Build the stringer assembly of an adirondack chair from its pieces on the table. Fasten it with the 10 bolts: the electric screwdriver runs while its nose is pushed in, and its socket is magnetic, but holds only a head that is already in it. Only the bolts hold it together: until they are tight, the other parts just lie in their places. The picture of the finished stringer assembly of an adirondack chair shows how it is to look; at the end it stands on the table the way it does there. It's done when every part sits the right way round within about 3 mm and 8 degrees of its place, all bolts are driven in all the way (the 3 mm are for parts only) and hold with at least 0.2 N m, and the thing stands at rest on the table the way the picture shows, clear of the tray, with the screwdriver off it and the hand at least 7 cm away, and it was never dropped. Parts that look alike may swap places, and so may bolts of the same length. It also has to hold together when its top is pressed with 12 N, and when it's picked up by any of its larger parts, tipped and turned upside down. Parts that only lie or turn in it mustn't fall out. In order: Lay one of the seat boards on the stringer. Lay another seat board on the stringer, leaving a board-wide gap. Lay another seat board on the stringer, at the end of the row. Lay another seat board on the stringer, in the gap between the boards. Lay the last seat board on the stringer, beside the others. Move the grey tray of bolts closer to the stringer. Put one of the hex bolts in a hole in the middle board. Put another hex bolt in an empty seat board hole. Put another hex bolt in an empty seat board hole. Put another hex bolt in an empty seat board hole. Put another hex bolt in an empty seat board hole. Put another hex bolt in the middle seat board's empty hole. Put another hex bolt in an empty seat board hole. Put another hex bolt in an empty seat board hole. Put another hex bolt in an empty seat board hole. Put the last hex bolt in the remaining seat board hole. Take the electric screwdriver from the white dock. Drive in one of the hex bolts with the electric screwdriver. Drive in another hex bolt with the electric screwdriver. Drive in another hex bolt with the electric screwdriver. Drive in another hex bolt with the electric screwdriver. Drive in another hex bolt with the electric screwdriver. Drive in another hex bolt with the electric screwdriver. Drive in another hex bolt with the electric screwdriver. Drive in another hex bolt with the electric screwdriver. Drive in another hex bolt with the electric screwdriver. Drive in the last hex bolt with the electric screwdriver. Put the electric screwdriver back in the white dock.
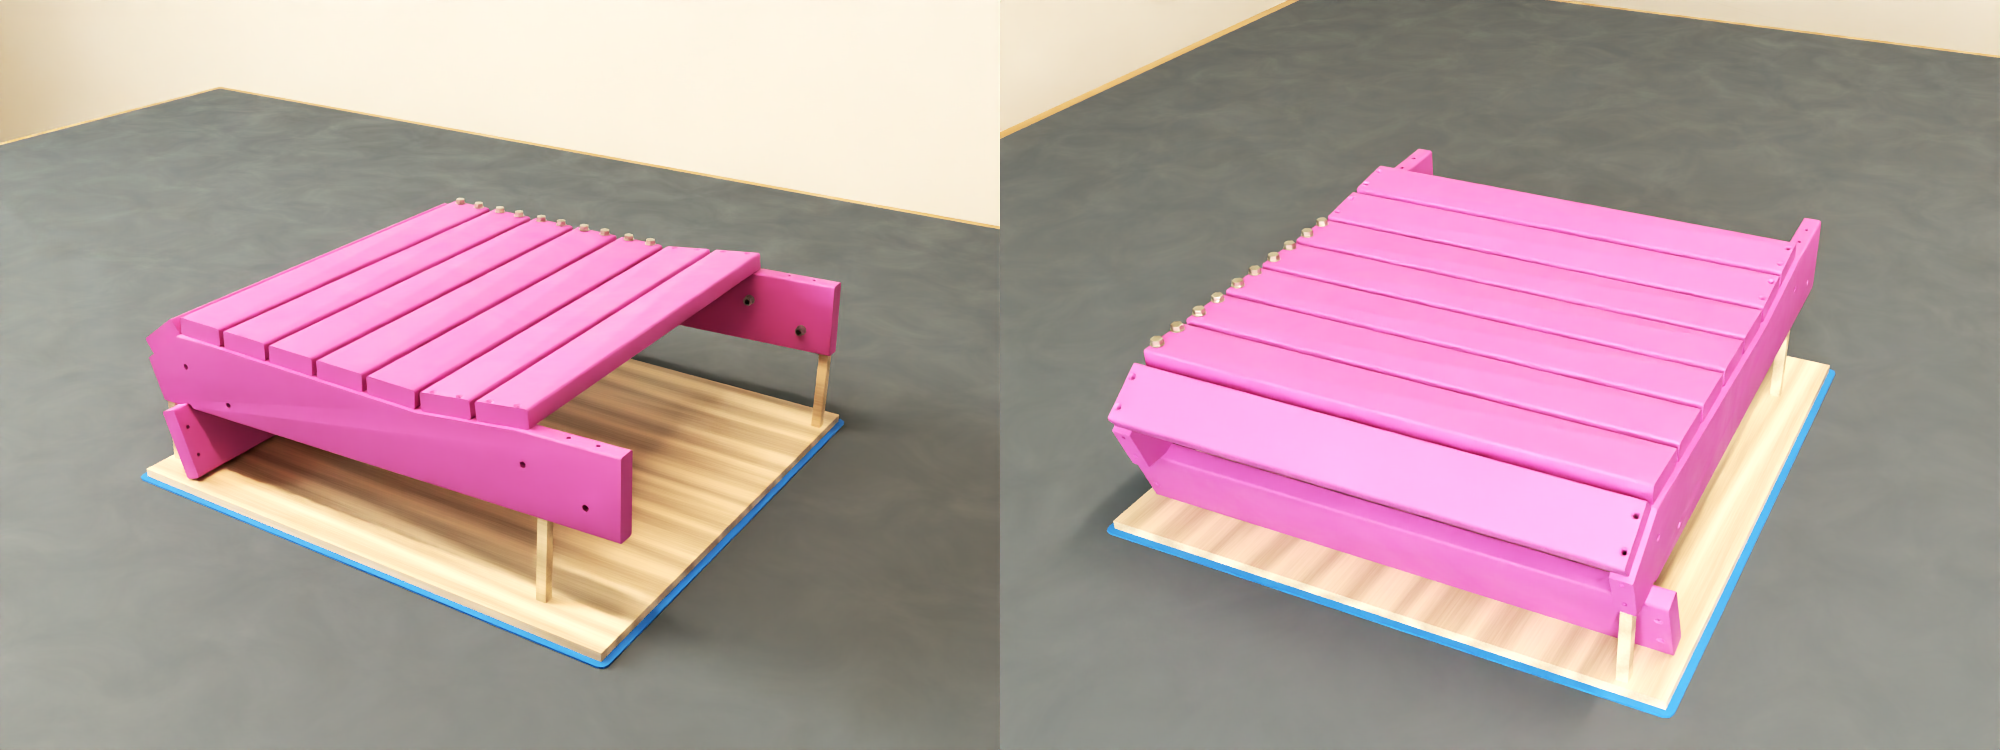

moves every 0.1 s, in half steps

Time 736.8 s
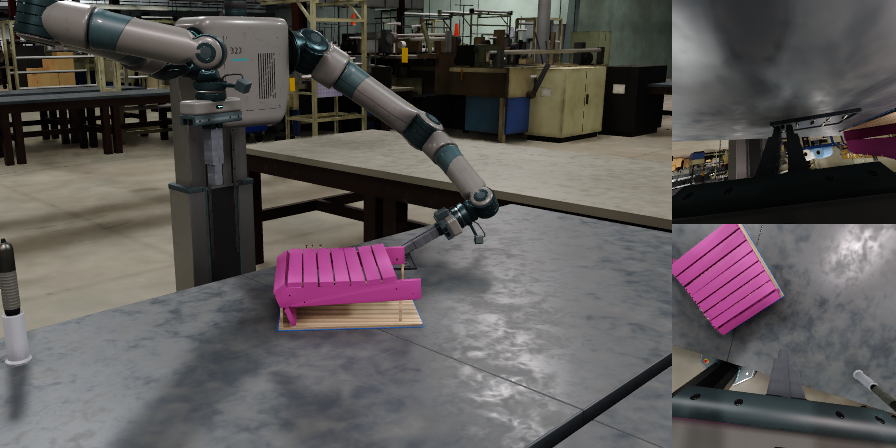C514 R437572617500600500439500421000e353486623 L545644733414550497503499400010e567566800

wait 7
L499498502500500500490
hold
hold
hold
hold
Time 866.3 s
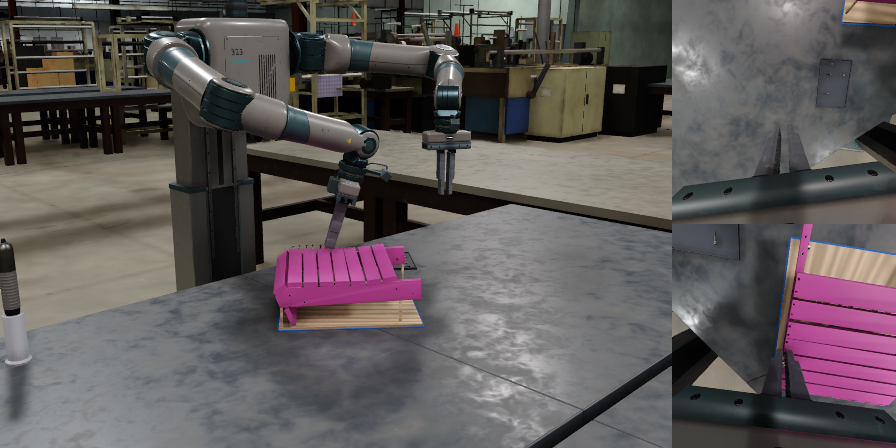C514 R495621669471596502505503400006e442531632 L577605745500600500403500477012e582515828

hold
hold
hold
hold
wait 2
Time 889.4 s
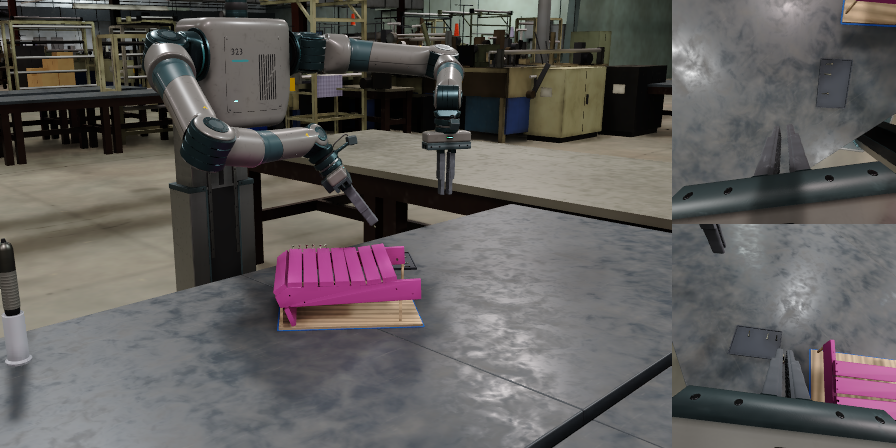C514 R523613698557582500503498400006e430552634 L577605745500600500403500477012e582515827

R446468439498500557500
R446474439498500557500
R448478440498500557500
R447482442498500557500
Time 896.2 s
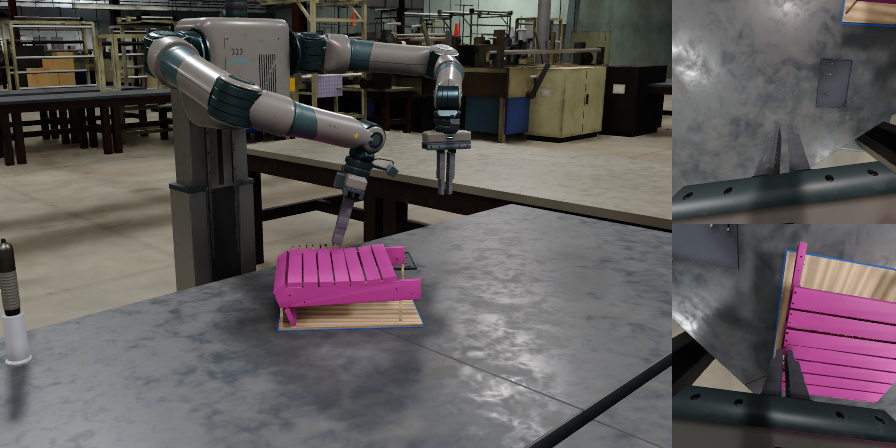C514 R500619669472596497505499400006e445530634 L577605745500600500403500477012e582515827

R496504500
R496506500
R496506498
R498506499
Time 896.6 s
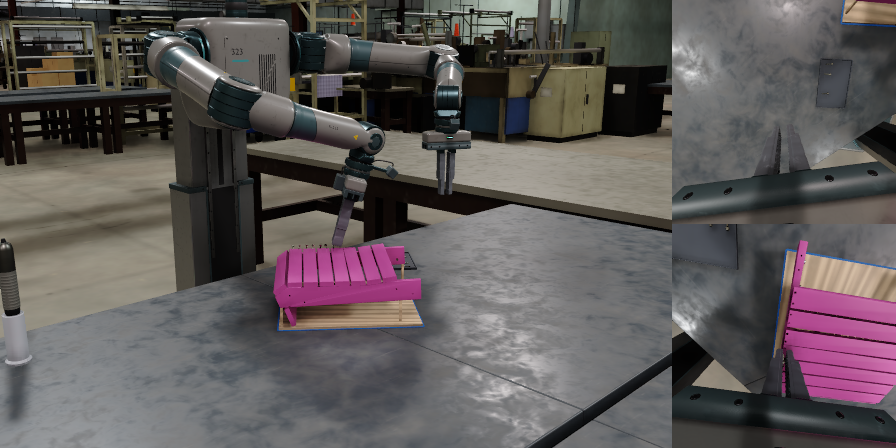C514 R499620669472596497505499400006e445530634 L577605745500600500403500477012e582515827

R498506499
hold
hold
hold
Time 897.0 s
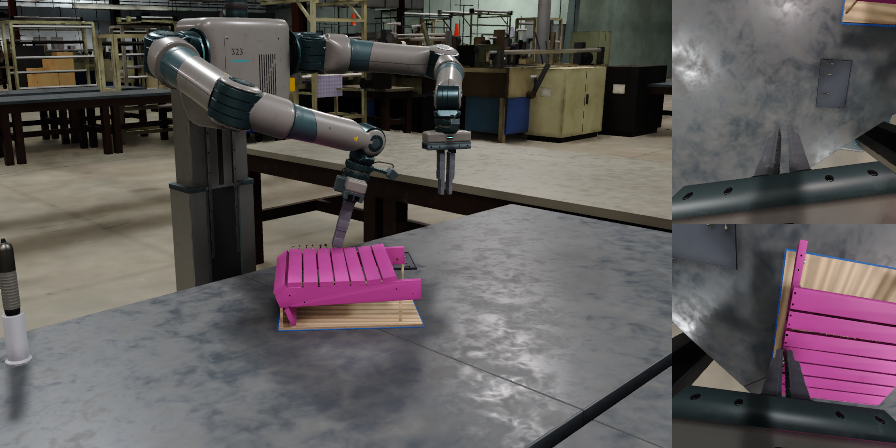C514 R500621669472596497505499400006e445531634 L577605745500600500403500477012e582515827

R497500501
hold
hold
hold
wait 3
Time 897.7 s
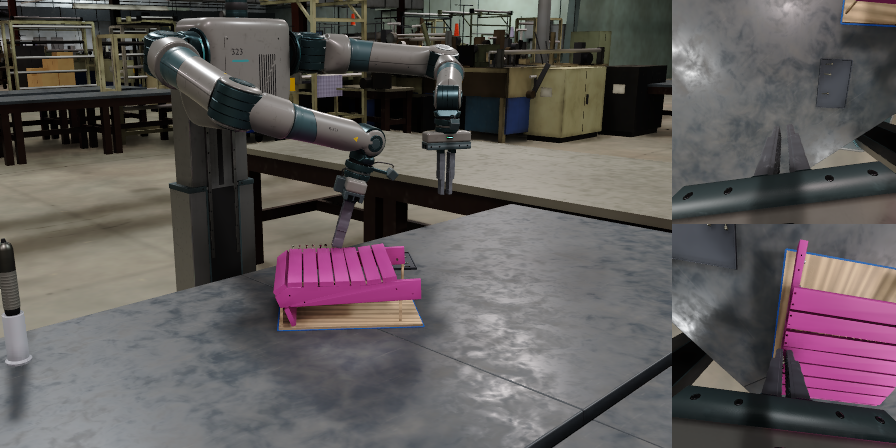C514 R500621669472596497505499400006e445531634 L577605745500600500403500477012e582515827

hold
hold
hold
hold
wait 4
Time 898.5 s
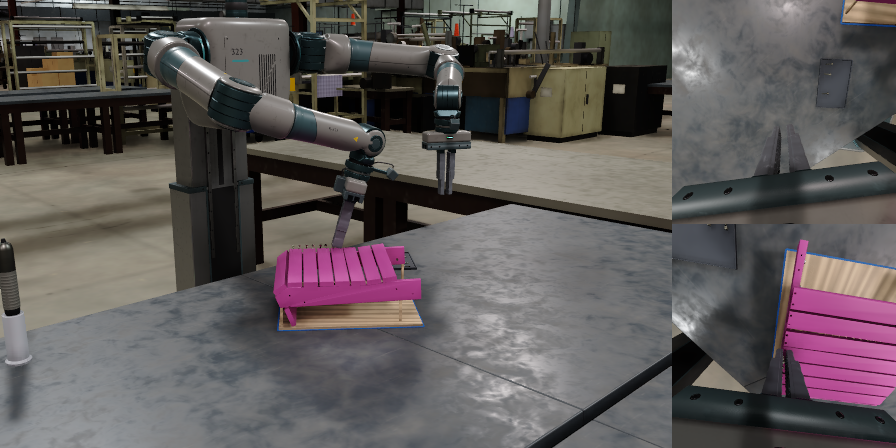C514 R500621669472596497505499400006e445531634 L577605745500600500403500477012e582515827

hold
hold
hold
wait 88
R498498499500500500514
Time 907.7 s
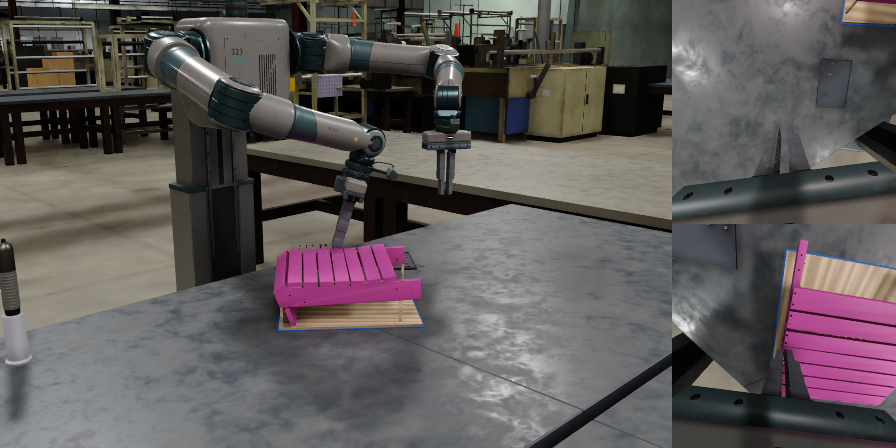C514 R500621669472596497505499400006e445531634 L577605745500600500403500477012e582515827

R498498499500500500506
hold
hold
hold
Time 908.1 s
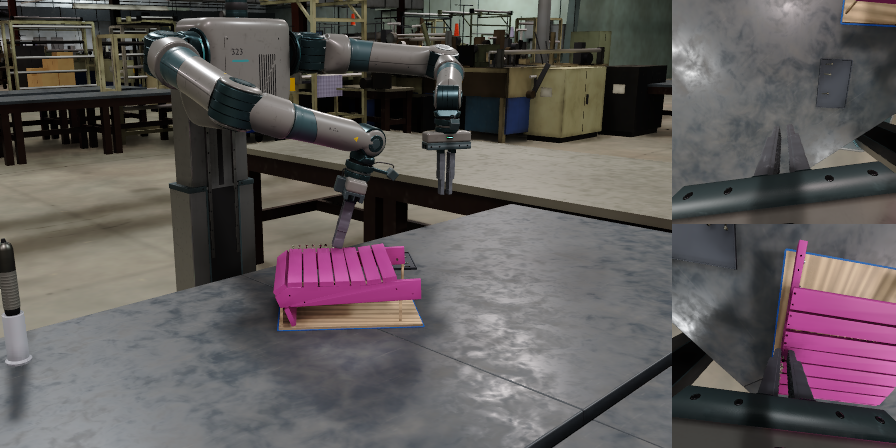C514 R500621669472596497505499400012e445531634 L577605745500600500403500477012e582515827

hold
R497496501
R497486501
R499472502
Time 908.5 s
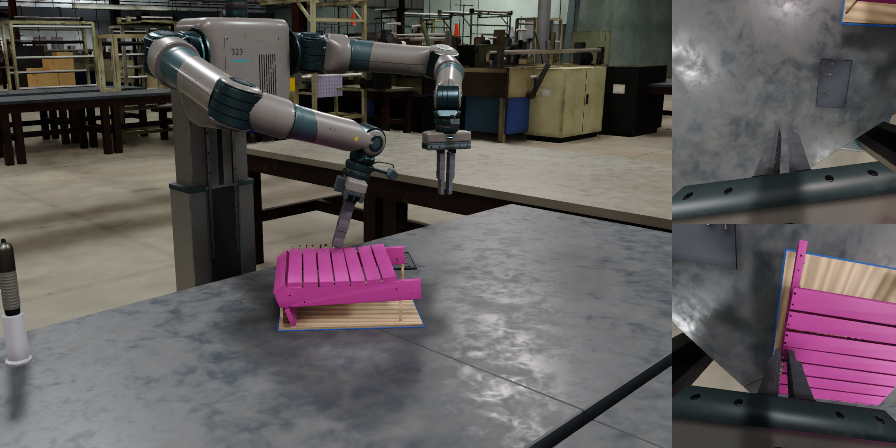C514 R500621669472596497505499400012e446531634 L577605745500600500403500477012e582515827

R504458509501500494500
R513450522503498486500
R527450540504498475500
R539454556506498465500
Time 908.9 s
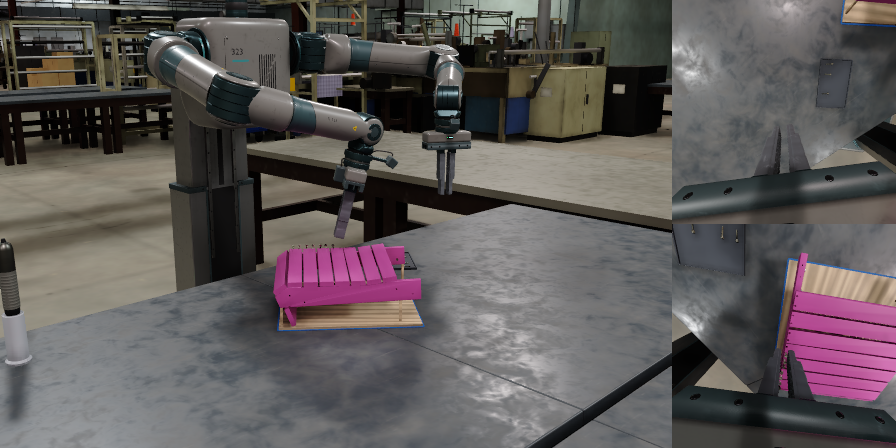C514 R502614671478597498506499400012e444527633 L577605745500600500403500477012e582515827

R549466567506496456500
R554476575508496453503
R560484577507496450500
R561488578508496448500
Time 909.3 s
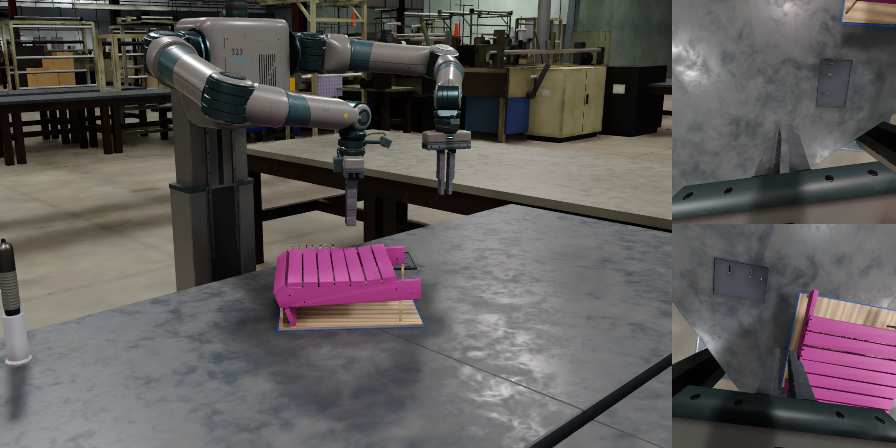C514 R510610682501600501507501400015e442528631 L577605745500600500403500477012e582515827

R564492577508496448500
R561496578508496448500
R560502577507496447500
R557506578507496447500
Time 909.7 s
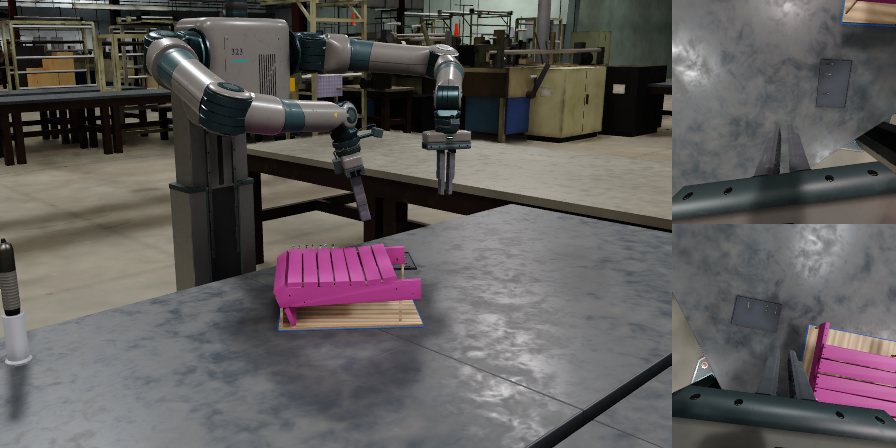C514 R520610694527596505510502401015e440534632 L577605745500600500403500477012e582515827

R557512578507496447500
R558516581507496447500
R558524581507498447500
R557528583505498446500
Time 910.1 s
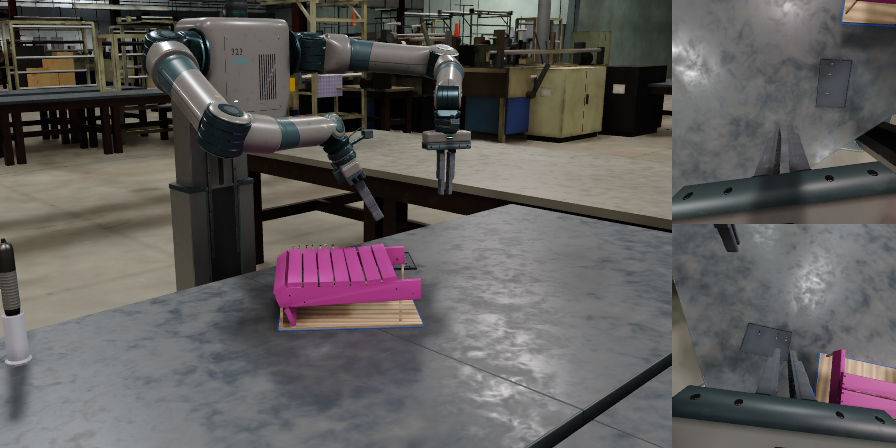C514 R529612705552585509512502401015e439547636 L577605745500600500403500477012e582515827

R556536580505498446500
R555544577505498446500
R552558574506498449500
R551572568504498453500
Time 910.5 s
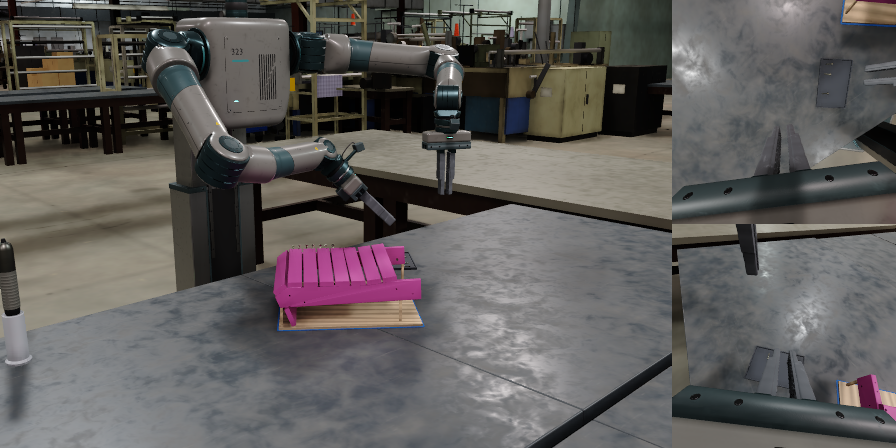C514 R538618717572568511514502401015e435566645 L577605745500600500403500477012e582515827

R543584557503498459500
R534590544501498467500
R519586530500498478500
R508576520501500485500
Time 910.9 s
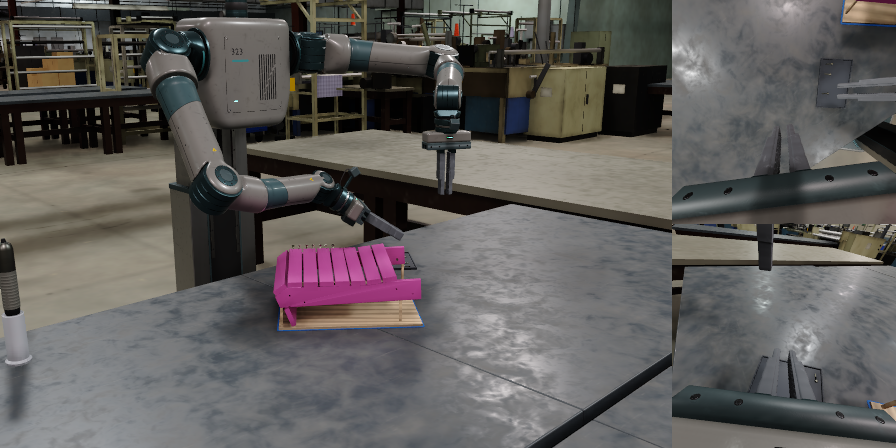C514 R544631725584553513515501401015e428582657 L577605745500600500403500477012e582515827

R504560511500500491500
R502544505
R501526503
hold
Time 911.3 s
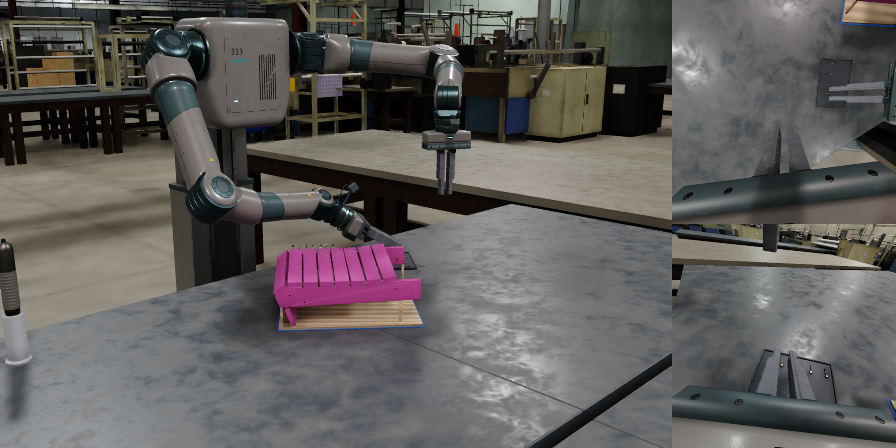C514 R545639727586550513515500401015e425588663 L577605745500600500403500477012e582515827

hold
hold
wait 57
R497500501
R501508503
